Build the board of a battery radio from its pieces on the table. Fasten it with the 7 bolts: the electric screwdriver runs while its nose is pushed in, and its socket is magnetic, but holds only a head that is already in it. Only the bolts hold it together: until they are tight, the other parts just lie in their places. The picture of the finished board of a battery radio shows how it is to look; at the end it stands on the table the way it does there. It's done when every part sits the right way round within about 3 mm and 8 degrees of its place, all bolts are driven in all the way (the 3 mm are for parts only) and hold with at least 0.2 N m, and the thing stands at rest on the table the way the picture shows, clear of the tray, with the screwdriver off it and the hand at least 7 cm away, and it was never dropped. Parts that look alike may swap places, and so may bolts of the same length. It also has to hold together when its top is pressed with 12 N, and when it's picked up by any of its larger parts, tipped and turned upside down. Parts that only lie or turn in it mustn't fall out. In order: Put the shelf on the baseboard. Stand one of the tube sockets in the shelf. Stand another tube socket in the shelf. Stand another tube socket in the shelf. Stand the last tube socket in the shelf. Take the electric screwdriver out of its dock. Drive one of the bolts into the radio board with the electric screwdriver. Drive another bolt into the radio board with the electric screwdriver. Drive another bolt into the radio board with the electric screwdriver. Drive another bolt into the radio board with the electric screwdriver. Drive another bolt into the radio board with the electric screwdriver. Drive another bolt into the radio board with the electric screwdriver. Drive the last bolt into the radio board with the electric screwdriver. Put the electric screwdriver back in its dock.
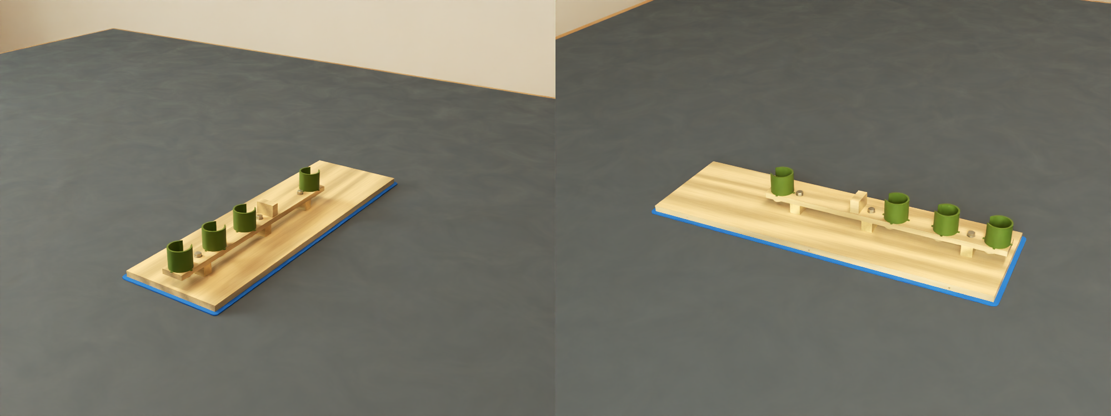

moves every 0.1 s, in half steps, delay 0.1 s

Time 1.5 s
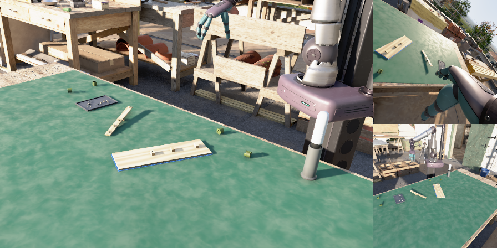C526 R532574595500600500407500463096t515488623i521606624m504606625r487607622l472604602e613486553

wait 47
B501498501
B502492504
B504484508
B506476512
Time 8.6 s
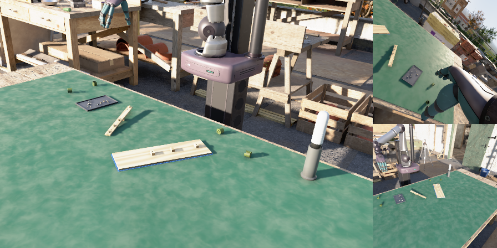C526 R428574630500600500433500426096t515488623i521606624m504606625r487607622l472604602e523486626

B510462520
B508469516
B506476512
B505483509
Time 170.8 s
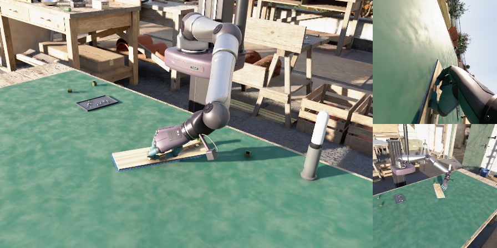C526 R488646483477585548406494466008t517531606i518564607m507544574r490540566l479539559e537564550

R497506508
R496502509
R497498511
R495498512
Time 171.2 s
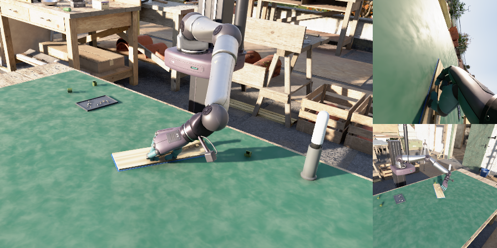C526 R488648483477585548406494466008t517531606i518564607m507544574r490540566l479539559e538565550

R497496511
R494498510
R495498512
R495498512
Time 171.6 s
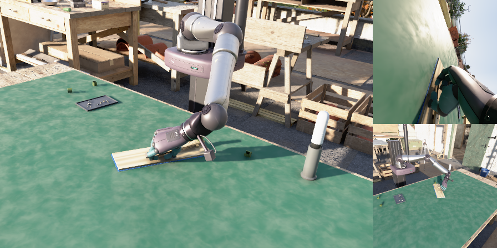C526 R487648485477585548406494466008t517531606i518564607m507544574r490540566l479539559e538563550

R497496511
R497496511
R496498509
R497498511
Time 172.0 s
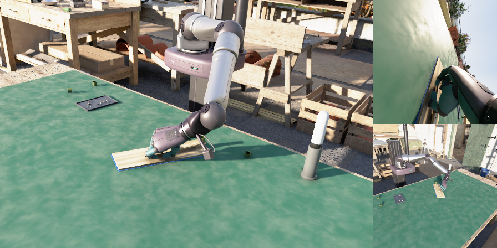C526 R487647486477585548406494466008t517531606i518564607m507544574r490540566l479539559e539562550

R497498511
R497498511
R497498511
R497498511
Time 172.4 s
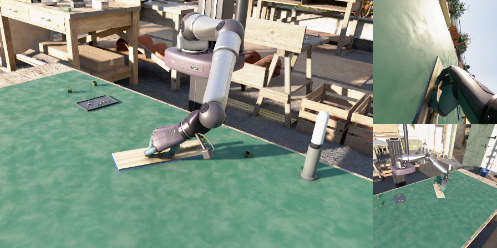C526 R486648487477585548406494466008t517531606i518564607m507544574r490540566l479539559e540561551

R497498511
R497498511
R495498512
R495498512
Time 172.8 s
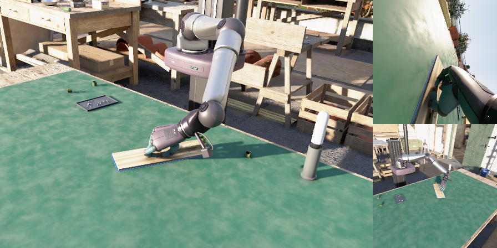C526 R486647488477585548406494466008t517531606i518564607m507544574r490540566l479539559e540560551

R497500511
hold
hold
hold
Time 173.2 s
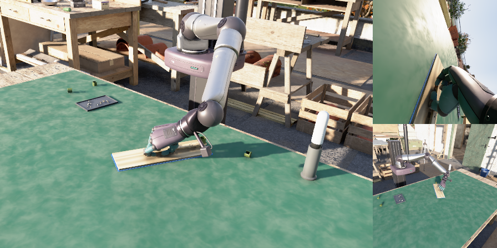C526 R485648490477585548406494466008t517531606i518564607m507544574r490540566l479539559e541559551

R499498503
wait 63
R498496505
hold
R497494508
hold
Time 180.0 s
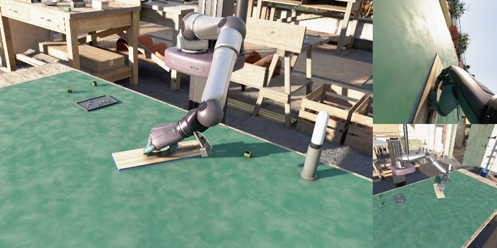C526 R485648490477585548406494466008t517531606i518564607m507544574r490540566l479539559e541559552

R497496508
hold
hold
hold
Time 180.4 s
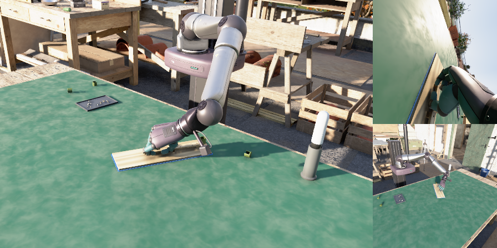C526 R485647491477585548406494466008t517531606i518564607m507544574r490540566l479539559e542558552

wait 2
R502496499
R504494498
R504490495
R504486495
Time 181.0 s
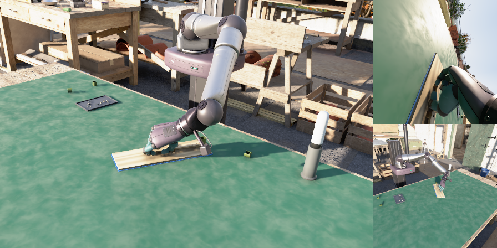C526 R485647491477585548406494466008t517531606i518564607m507544574r490540566l479539559e542558552

R508478494
R511470494
R518462495
R524458499
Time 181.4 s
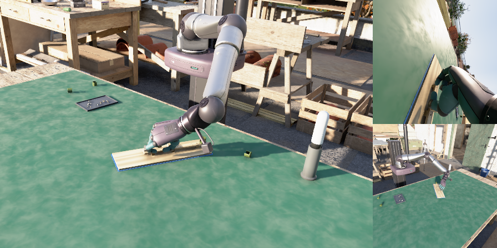C526 R486644489477585548406494466008t517531606i518564607m507544574r490540566l479539559e541557552

R532456506
R535460511
R535468516
R531476516
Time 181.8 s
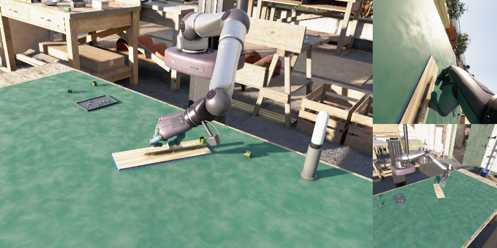C526 R491638490477585548406494466008t517531606i518564607m507544574r490540566l479539559e544553554

R525484514
R517488511
hold
hold
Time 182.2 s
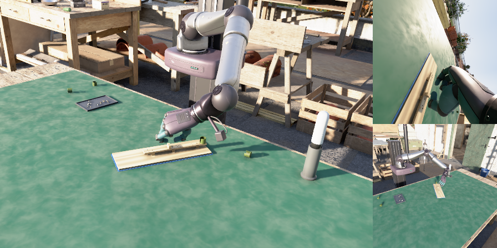C526 R495635491477585548406494466008t517531606i518564607m507544574r490540566l479539559e547550556

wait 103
Ri499500501
Rt501496505i499505507
Rt501484515i497518516
Rt500470518i498533516
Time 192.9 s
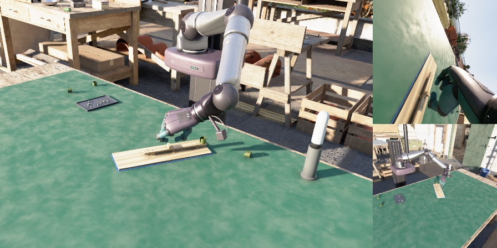C526 R495635492477585548406494466012t518528609i517567612m507544574r490540566l479539559e547550556

Rt498465511i499532508
Rt498474503
Rt498487499i500509498
Rt499495499
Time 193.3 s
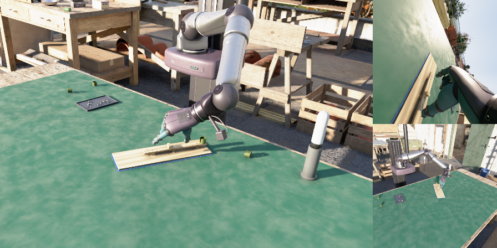C526 R495635492477585548406494466067t516491624i515602625m507544574r490540566l479539559e547550556

hold
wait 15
R508498503497502499500t500513501i500483501
R525500505496504497500
R544498507493508490500t499513501i500486501
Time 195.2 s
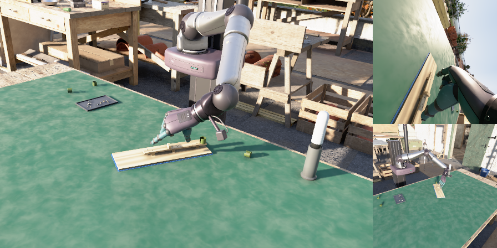C526 R495635492477585548406494466067t515490623i515601625m507544574r490540566l479539559e547550556

R562496511487516484500t500506499i500487500
R565494512483524480500t500505498i500487500
R563492513479532477500t500509500i500488500
R556492512478538475500t500512500i500495500
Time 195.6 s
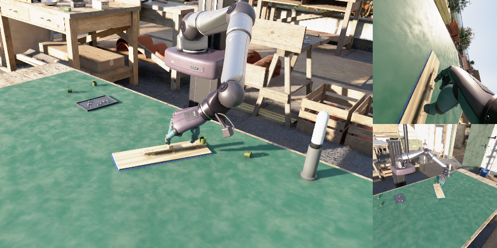C526 R503635492486588544404498473042t515504624i515580625m507544574r490540566l479539559e548547558

R551492512478540475500t500512500i500495500
R547492512479542477500t500510500
R544492511482544478500t500501500i500496500
R542492512484546477500t501514497i502483496m500500498r500500498l500500498
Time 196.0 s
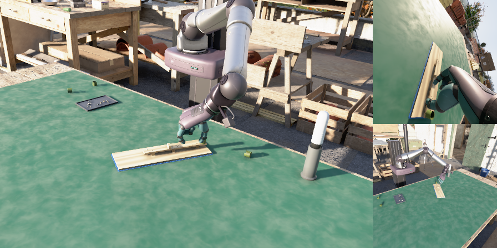C526 R512635493505594535401508492025t515518624i515572625m507544574r490540566l479539559e547542559

R540494511486546478500t502528492i504470490m500500497r500500497
R539494509488546477500t503533489i505470487m500500497l501500497
R537494510489548479500t499492502i498516504m500500502r500500502l500500502
R537494510491548478500t499484505i497523507m500500502r500500502l500500502
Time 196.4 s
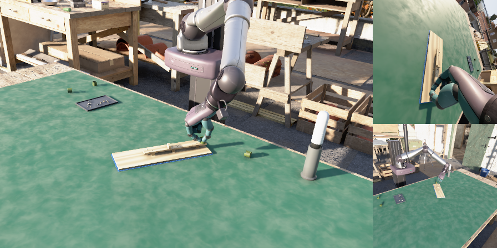C526 R519634494523594523403520515000t516539620i518548618m507544571r490540564l479539557e545538559

R538494512493548479500
R535494511493548479500m500500501
R535496511496548479500
R532496510498548479500
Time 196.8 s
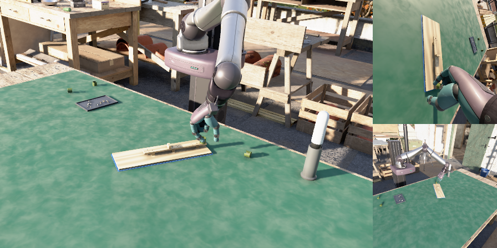C526 R526633495538592511413532538019t515523625i515571625m507544573r490540566l479539559e542535560

R534496509501550479500
R532496510502550481500
R532498510503550480500
R534498509505548479500
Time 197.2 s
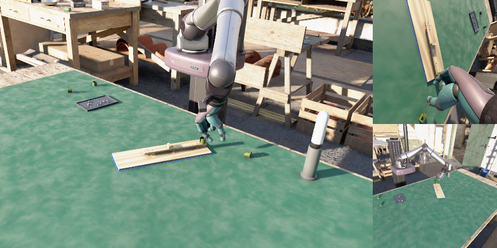C526 R531633496549587499429541558020t515522625i515571625m507544574r490540566l479539559e539533560

R533496508507548478500
R533496508508548480500
R532496510510548481500
R532496510512548480500
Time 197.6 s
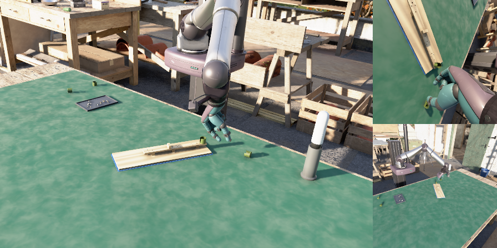C526 R537633496556582487452545575020t515522625i515571625m507544574r490540566l479539559e536532559

R532498510514548479500e487504496
R531498509515546481500
R532498510517546480500
R532498510518546482500
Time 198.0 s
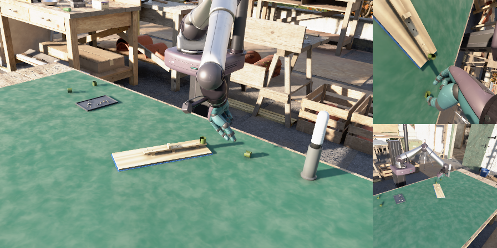C526 R542632497560577478477543587020t515522625i515571625m507544574r490540566l479539559e534532559

R531498509519546481500
R532500506521544480500
R532504506523542479500
R531504507524542481500
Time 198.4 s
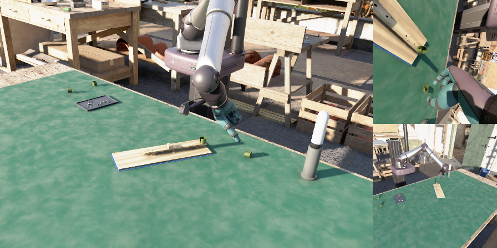C526 R547632497561574471503535594020t515522625i515571625m507544574r490540566l479539559e532532558

R531504507526542480500
R531504507527542482500
R533508508528540481500
R531514507528538484500
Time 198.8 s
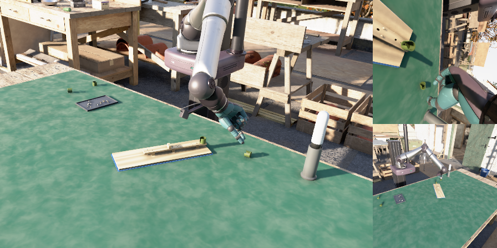C526 R552633498561571466527521594020t515522625i515571625m507544574r490540566l479539559e529533556

R529520508528534484500
R522524507523526488500
R513526504516516492500
R506524503
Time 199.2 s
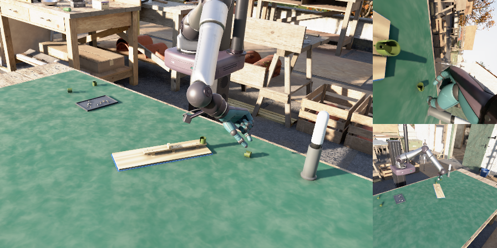C526 R557636498561571465546504589020t515522625i515571625m507544574r490540566l479539559e526536555

hold
R501508502499502498500
hold
R499500503
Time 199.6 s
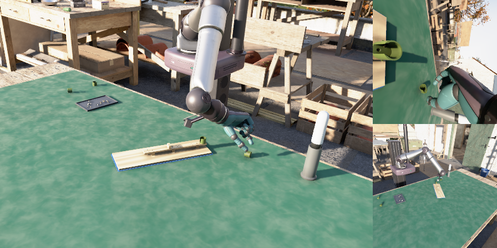C526 R558639499561571466549500587020t515522625i515571625m507544574r490540566l479539559e526539553

hold
hold
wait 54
R499504503
R500516504
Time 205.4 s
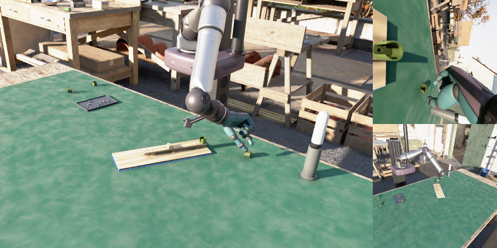C526 R557639499561571465549500587020t515522625i515571625m507544574r490540566l479539559e525539553

R500526504
R500532504e506526490
R500528504
R500522504500500500500
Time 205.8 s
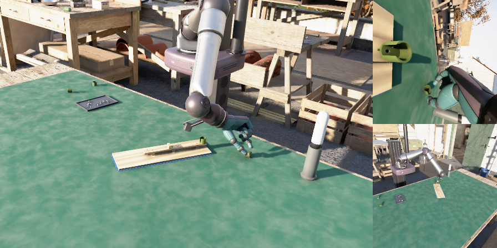C526 R557643499561571465549500587020t515522625i515571625m507544574r490540566l479539559e525541552

R502514504
R501508502
R500504500
hold
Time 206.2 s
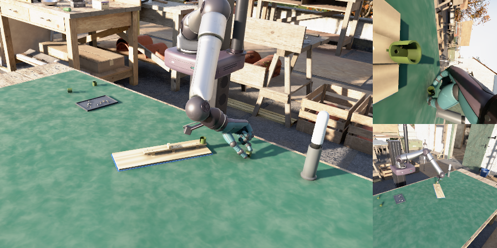C526 R558646499561571465549500587020t515522625i515571625m507544574r490540566l479539559e526543552

R499500503
hold
Rt500506500i500495500
hold
Rt500506500i500494500
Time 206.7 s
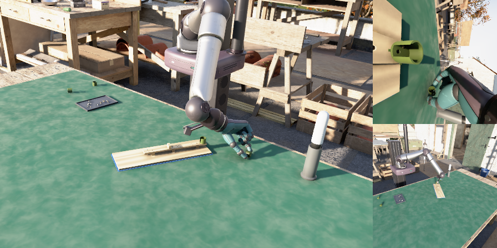C526 R558646499561571465549500587016t515525625i515569626m507544574r490540566l479539559e526544551

Rt500505500i500494500
Rt499505500i500494500
Rt500505500i501494500
Rt500502499i500497499
